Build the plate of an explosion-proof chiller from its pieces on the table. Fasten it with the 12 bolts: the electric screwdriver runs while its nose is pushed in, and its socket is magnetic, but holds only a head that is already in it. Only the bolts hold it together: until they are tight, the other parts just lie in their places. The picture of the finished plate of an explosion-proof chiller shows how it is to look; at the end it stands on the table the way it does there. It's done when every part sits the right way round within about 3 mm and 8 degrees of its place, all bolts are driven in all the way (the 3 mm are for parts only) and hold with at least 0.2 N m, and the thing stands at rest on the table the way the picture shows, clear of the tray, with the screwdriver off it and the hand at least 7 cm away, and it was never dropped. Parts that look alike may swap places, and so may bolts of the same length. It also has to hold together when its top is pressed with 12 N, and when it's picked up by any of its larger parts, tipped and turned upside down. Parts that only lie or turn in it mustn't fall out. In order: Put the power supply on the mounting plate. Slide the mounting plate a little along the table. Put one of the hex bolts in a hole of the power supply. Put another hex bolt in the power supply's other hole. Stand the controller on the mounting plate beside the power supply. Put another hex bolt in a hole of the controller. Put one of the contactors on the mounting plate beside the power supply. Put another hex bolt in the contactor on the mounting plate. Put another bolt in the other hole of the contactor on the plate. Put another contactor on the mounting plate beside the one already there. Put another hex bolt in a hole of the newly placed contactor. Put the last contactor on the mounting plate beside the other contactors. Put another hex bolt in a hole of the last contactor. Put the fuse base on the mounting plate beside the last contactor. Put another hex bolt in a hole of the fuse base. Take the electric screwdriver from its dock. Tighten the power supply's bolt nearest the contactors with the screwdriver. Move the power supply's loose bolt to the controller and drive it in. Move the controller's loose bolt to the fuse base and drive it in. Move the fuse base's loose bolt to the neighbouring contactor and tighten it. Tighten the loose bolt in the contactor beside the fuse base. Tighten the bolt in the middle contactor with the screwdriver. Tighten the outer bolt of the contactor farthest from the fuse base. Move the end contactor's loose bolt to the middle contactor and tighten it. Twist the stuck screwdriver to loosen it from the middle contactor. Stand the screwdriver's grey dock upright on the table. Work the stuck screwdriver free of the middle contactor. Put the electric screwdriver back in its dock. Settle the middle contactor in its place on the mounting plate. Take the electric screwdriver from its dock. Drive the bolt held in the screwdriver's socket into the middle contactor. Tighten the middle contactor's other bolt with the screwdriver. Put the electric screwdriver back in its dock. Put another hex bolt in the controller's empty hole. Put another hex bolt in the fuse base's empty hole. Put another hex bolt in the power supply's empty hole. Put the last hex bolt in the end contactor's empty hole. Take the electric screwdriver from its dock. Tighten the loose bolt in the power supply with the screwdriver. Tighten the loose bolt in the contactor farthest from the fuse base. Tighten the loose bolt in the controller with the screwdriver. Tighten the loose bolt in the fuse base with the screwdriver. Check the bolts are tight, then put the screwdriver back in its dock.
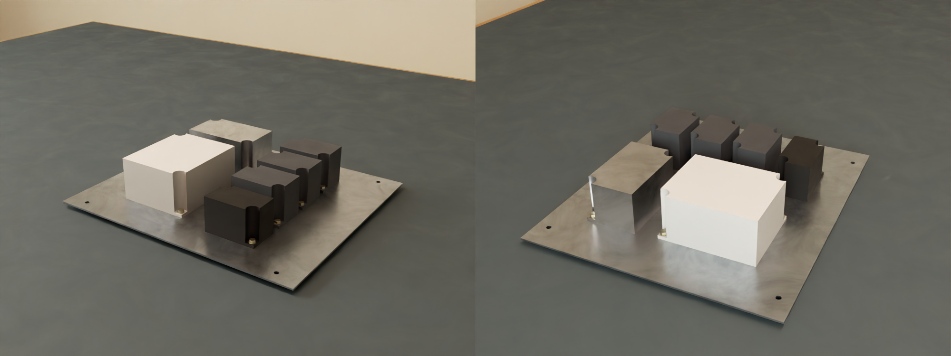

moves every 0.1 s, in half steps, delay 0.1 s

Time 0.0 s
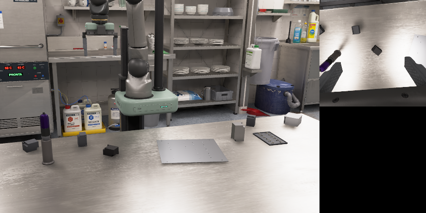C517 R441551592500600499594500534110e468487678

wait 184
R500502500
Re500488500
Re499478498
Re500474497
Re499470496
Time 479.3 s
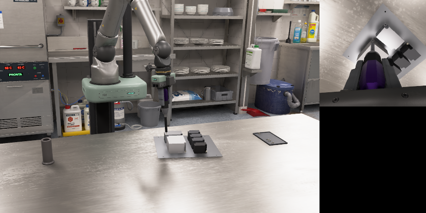C517 R509604591509599493562500579031e460478638

R503544497
R505538496
R505528496
R503518497
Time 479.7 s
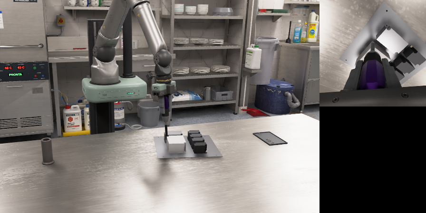C517 R510612591509599493562500579031e464483633

R502510499
R500506500
R500506500
R500504500
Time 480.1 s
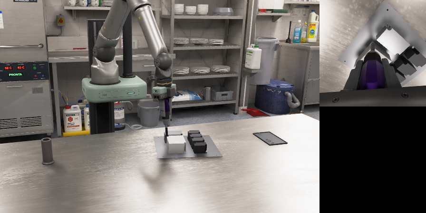C517 R510616591509599493562500579031e466485631

R500502500
hold
hold
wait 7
R502500499501500502500
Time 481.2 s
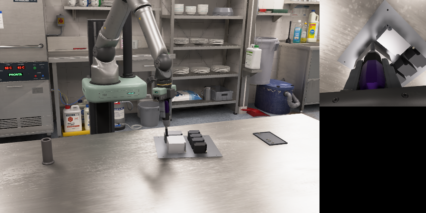C517 R510616591509599493562500579031e466485631

R503500497503500503500
R502502496
R500502497501500502500
R502504499
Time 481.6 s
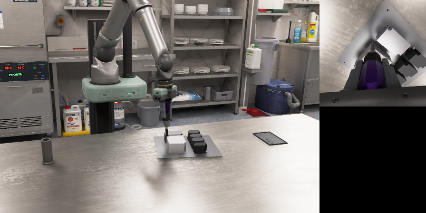C517 R511616590507600495562499579031e467486630

R502506499
hold
R500506500
R500508500
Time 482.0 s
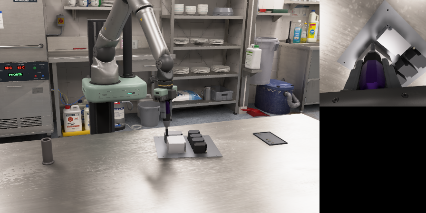C517 R511617590507600495562499579031e467486629

hold
R500508500
hold
hold
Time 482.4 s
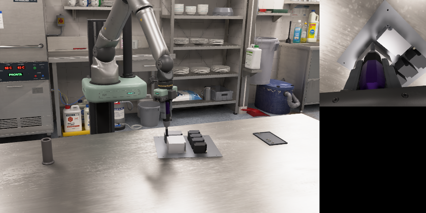C517 R511617590507600495562499579031e467487629

R499508498
hold
hold
R500508500500500500490
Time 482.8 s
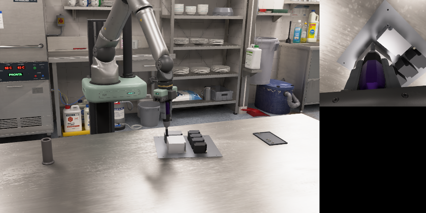C517 R511617590507600495562499579031e467487629

R499508498500500500490
R500508500498500501490
R500508500498500501490
hold
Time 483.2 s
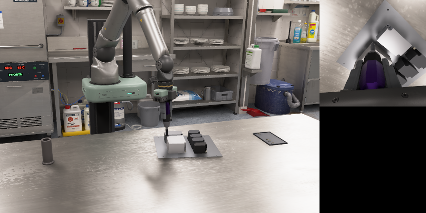C517 R511617590507600495562499579031e467487629

hold
hold
hold
R498508501
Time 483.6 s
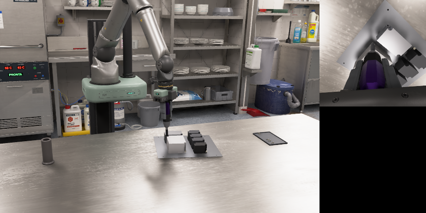C517 R511618590507600495562499579031e467487629

hold
hold
hold
R500508500
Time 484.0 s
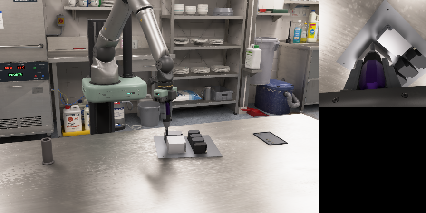C517 R511618590507600495561500579031e467487629

hold
hold
R498510501
R500510500
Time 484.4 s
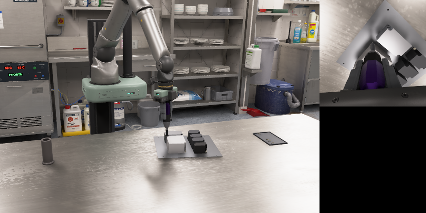C517 R511618590507600495561500579031e468487629

hold
hold
hold
hold
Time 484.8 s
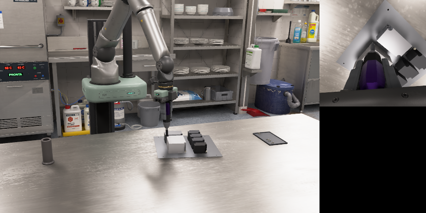C517 R511618590507600495562500579031e468487629

hold
R500508500
hold
hold
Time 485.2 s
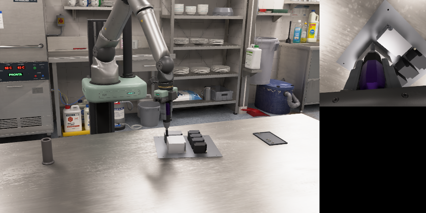C517 R511618590507600495562500579031e468488629

hold
hold
hold
hold
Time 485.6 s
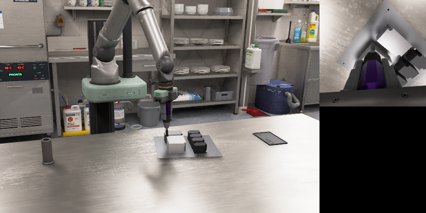C517 R511618590507600495561500579031e468488629

hold
hold
hold
hold
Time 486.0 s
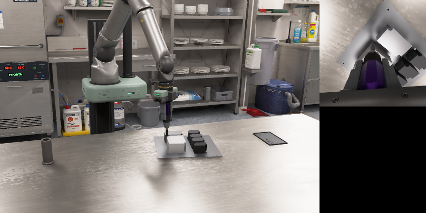C517 R511618590507600495561500579031e468488629

hold
hold
hold
hold
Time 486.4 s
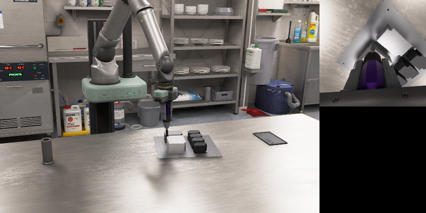C517 R511618590507600495561500579031e468488629

hold
hold
hold
hold
